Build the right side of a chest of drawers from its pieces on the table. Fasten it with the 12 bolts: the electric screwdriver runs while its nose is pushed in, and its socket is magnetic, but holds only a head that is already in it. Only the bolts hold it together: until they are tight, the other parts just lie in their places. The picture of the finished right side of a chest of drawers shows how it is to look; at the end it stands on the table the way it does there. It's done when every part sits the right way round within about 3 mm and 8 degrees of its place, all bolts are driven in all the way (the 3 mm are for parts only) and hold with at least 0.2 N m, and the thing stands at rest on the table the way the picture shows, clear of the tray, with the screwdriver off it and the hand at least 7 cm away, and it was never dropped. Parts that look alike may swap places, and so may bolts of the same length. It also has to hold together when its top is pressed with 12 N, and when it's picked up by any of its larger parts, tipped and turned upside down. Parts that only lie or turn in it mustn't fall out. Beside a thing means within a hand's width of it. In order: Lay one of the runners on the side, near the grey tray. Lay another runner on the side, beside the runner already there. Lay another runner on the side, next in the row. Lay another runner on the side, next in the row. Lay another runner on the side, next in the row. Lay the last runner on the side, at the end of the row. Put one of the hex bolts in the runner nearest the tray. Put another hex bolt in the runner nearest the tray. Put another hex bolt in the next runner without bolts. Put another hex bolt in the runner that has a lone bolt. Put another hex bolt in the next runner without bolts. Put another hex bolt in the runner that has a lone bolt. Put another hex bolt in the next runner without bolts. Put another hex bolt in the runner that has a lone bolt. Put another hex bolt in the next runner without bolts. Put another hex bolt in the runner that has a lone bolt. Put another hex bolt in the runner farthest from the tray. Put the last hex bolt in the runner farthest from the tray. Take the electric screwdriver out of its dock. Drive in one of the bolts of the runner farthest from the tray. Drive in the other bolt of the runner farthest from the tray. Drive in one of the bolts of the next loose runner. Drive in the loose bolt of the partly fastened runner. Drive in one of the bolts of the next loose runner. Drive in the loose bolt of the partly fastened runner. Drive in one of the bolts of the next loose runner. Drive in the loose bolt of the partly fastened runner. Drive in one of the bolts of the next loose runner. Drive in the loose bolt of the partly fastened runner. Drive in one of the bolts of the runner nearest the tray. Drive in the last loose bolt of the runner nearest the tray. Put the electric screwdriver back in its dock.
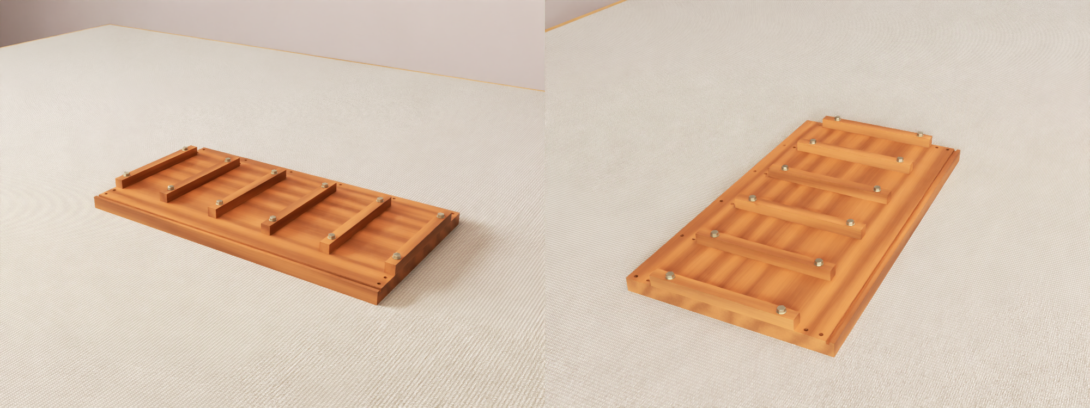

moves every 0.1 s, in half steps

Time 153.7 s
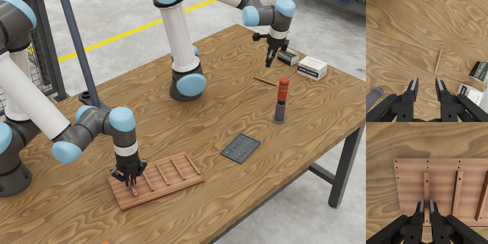C538 R450771514499600500591501541008 L592741659494597522542483589035

L534570562475530494500
L529576555475528494500
L524578544477522494500
L518574530484516496500
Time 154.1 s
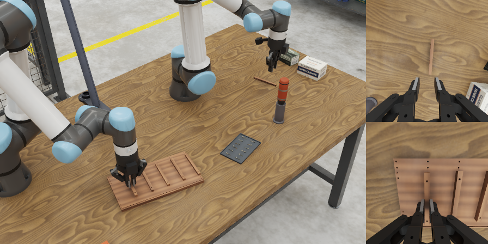C538 R450771514499600500591500541008 L598755670498600506557496582030

L513560516493510496500
L506542506
L500526500
hold
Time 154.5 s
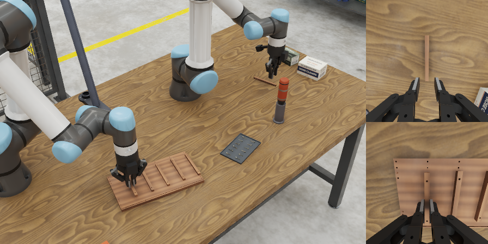C538 R450771514499600500591501541008 L600767673500600501562500579030

L500502500500500500500
hold
hold
hold
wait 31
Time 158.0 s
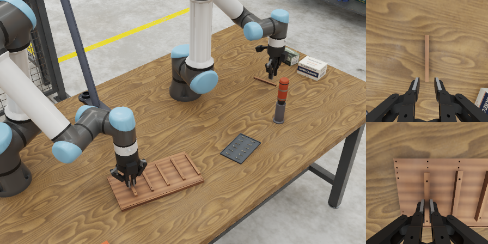C538 R450771514499600500591501541008 L600767673500600501562500579030

L500500500500500500496
R501502501 L500510500
R500506503 L499522499500500500493
R500508503 L500532500501500501500
